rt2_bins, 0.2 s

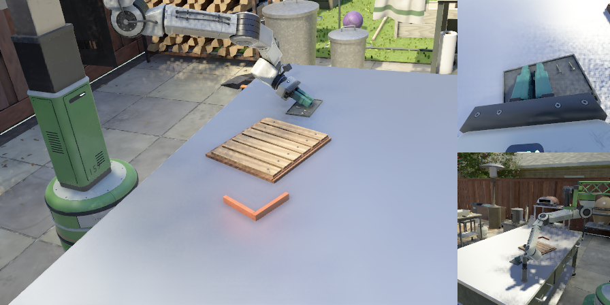R 783 390 781, 88 -11 -46, -12 -99 0, 13. Base. Camera 1344 -1214 1559, -44 75 -50, 89 45 -10

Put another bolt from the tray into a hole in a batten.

0 128 128 128 128 128 128 236 128 128 128
